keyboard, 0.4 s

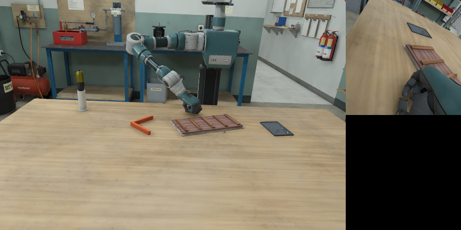R 130 530 1300, 12 99 12, 90 -6 -42, 0, tips 18 36 106, 18 58 108, 7 43 74, -10 41 66, -21 39 59. Base. Camera 527, 2 38 92, 100 -4 0

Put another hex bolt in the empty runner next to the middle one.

> a7 r16 s10
